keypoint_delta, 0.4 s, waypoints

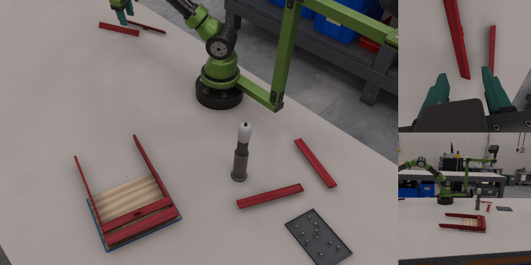R -293 827 1412, 7 98 19, 36 -20 91, 50. Camera 910, 0 73 68, 100 0 0

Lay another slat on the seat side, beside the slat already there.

R498512515495497492490509476
